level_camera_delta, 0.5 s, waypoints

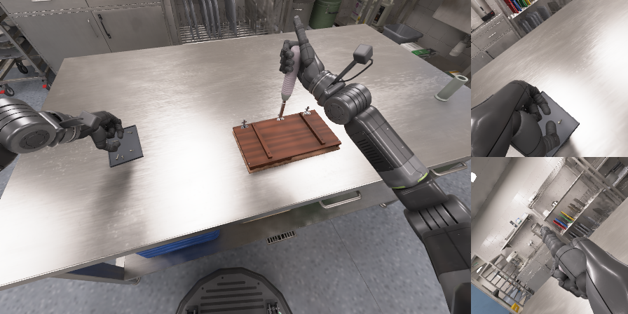R 92 233 493, -96 -7 28, 28 -13 95, 0, tips 66 95 80, 22 36 70, 5 31 63, -11 29 60, -27 38 71. L -318 420 348, 17 98 7, 6 6 -100, 3, tips 18 -34 107, 18 -61 108, 6 -43 74, -10 -40 66, -22 -39 59. Base. Camera 491, 1 81 58, 100 -1 0

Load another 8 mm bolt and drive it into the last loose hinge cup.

R499500500501500500500t498502500i500502495m500505494r499504495l500500497 L492512512491458509499t500499500i500501500m500501500r500500500l500499499 B500500500
